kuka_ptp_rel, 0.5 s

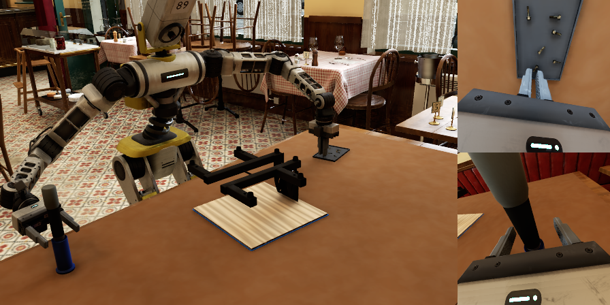R joints 152 136 -137 80 -58 48 -79, 385 -591 114, 95 16 -26, 17 -99 0, 78. L joints 75 72 -98 83 -92 67 102, 420 464 26, 0 0 -100, 100 0 0, 10. Torso joints 383. Base. Camera 1385 -926 690, -69 63 -37, 69 73 -4

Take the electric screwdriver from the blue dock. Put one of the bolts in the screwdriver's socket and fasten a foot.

R: PTP_REL {A1 0.12, A2 -0.03, A3 -0.06, A4 -0.18, A5 0.05, A6 0.10, A7 -0.08}
R: GRIP(43.1)
L: PTP_REL {A1 -0.38, A2 -0.13, A3 0.27, A4 -0.31, A5 -0.07, A6 -0.11, A7 -7.88}
L: GRIP(9.8)
